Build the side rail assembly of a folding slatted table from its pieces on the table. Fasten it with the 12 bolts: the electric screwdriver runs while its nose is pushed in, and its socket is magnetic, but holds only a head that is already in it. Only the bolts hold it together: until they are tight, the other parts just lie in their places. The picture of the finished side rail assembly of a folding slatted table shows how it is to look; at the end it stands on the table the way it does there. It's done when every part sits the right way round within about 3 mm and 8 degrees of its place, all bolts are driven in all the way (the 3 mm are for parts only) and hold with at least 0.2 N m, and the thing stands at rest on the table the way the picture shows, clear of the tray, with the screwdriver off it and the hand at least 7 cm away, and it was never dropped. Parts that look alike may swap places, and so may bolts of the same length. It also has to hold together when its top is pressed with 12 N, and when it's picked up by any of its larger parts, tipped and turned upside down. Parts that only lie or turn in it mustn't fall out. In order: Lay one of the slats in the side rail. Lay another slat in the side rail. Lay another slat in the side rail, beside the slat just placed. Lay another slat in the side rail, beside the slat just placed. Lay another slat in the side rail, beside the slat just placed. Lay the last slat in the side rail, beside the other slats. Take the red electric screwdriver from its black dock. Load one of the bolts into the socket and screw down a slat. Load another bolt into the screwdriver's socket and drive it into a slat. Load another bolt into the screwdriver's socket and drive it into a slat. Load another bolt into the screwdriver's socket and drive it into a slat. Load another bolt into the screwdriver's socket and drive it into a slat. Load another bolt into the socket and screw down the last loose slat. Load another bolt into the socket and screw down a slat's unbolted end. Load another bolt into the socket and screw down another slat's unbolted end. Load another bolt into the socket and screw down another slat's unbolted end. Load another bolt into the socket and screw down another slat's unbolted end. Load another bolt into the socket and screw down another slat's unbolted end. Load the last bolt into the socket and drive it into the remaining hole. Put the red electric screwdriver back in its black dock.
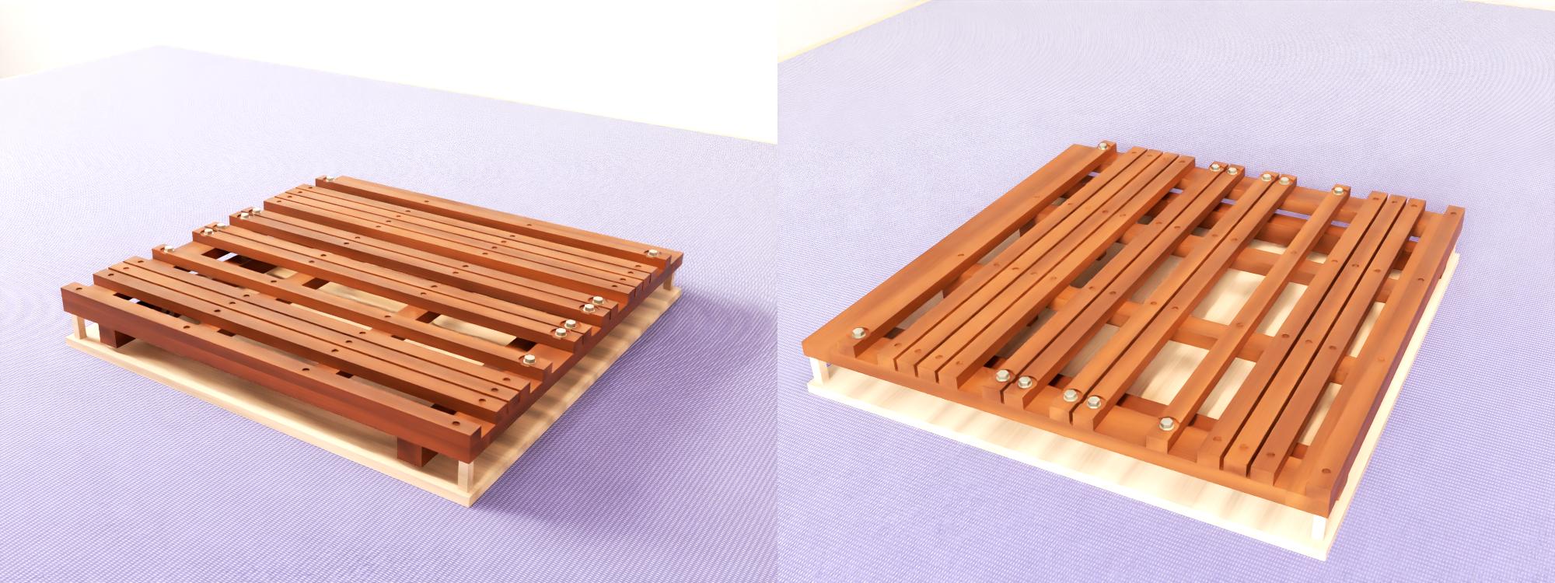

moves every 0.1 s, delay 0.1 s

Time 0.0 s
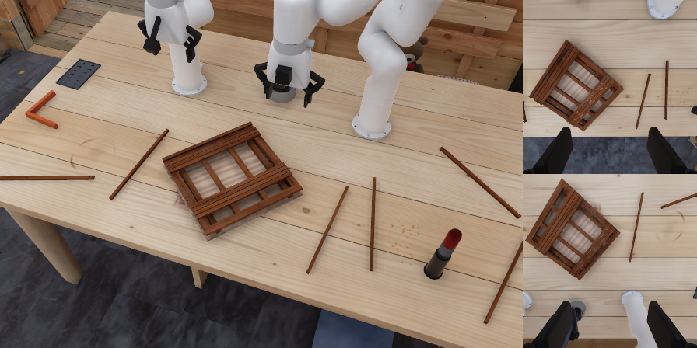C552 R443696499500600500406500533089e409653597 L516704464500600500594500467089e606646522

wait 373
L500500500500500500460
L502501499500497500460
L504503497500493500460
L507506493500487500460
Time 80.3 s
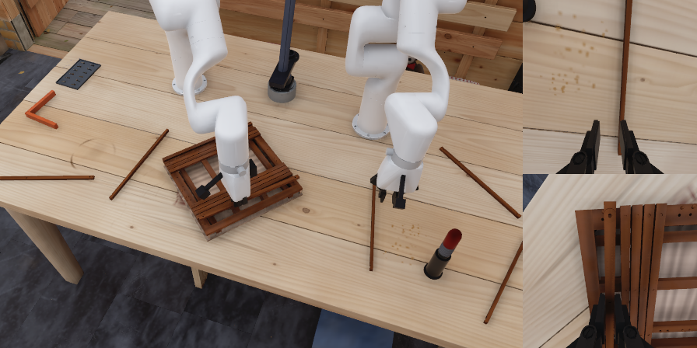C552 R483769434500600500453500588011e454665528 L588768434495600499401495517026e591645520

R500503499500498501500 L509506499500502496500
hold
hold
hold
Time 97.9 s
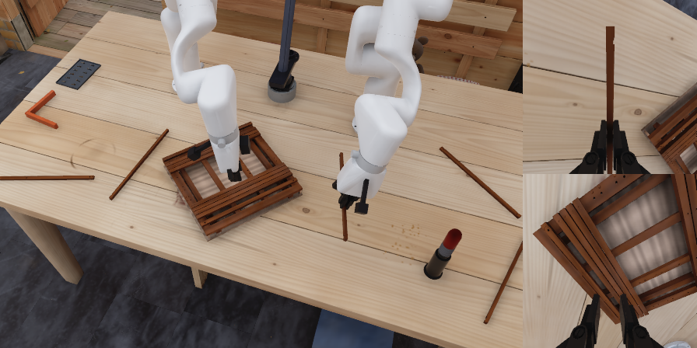C552 R482751448514599503507496600026e448653542 L552760428472596494404473509007e588645517

R496475526508531494500 L455476523499495517500
R498477525509530493500 L456480522500496516500
R498479525510530493500 L456481522500496517500
R498481525511530494500 L457483523500496517500e506502516
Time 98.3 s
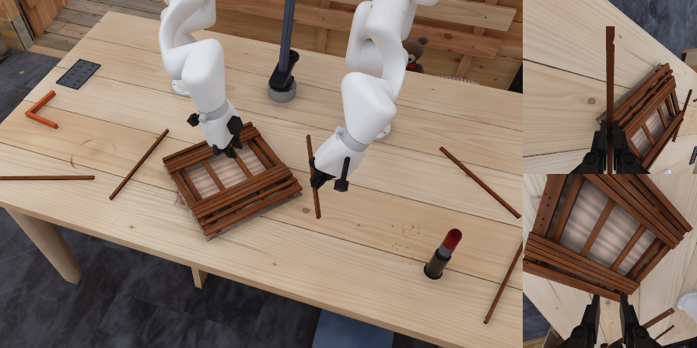C552 R481741459526597504550483585026e442648555 L533750438451586490413451503007e591645528

R498482526512530494500 L456483525500496517500
R498485526513528494500 L457486525501496516500
R498487526513527495500 L457486523501496517500
R499489523512524496500 L458489522501496517500
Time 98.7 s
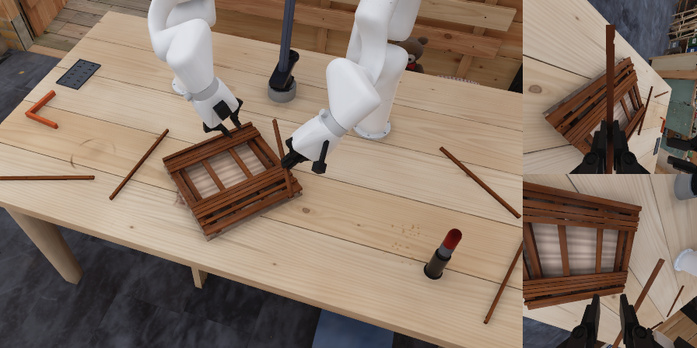C552 R480733470537593507579465550026e436645566 L514743448432572487428431498007e594646534

R499490519510520496500 L458490522501496517500
R499494512507513497500 L462491520502497515500
R499497507504507498500 L468493517502498513500
L478495511501498510500
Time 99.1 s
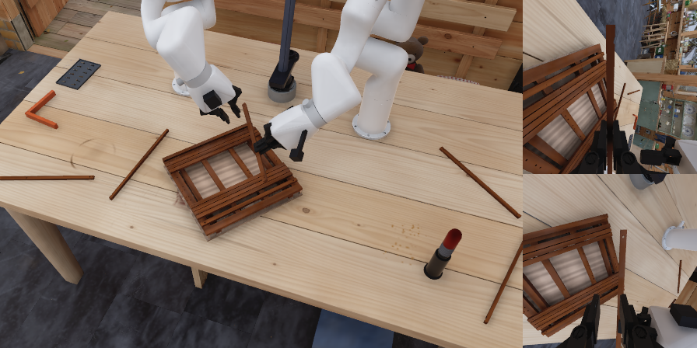C552 R479729478544589507587455520026e433645574 L497739457417554484446416493007e594645532

R500500500501501500500 L486497506500499506500
L494499502500500503500
R500500500 L499500501
hold
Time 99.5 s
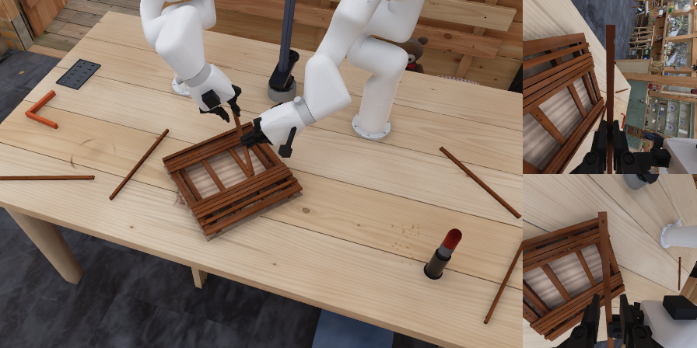C552 R479729479545589508588454516026e432645575 L490737461413546483455411492007e592645530

hold
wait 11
R500500500500500500494
R501502501499499500500
R502506501
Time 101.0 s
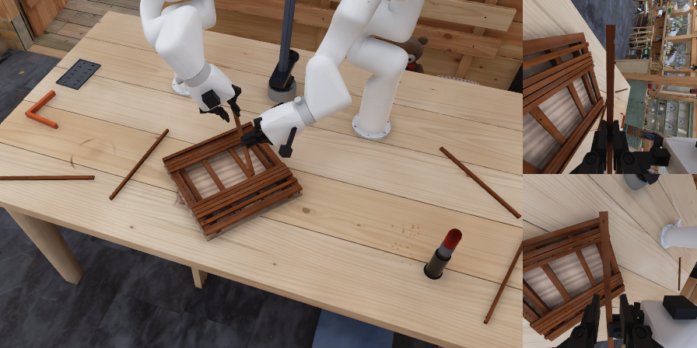C552 R479729479545589508588454516026e432645575 L490737461412545483455411492007e592645530

R504512502499498500504
R506516502498498500500
R506514501498498500500
R504510500
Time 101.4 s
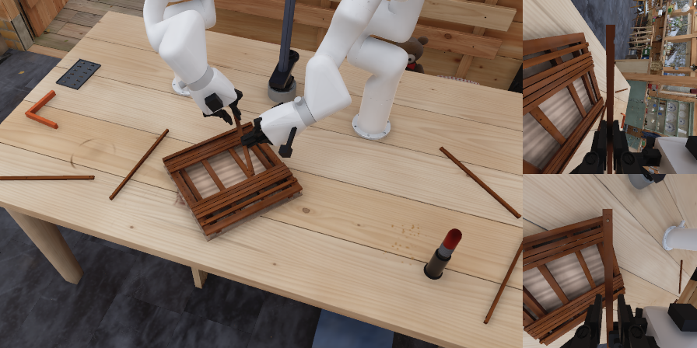C552 R481733479545589507587455520020e433645574 L490737461412545483455411492007e592645530

R502506500
hold
hold
R500500500500500500480
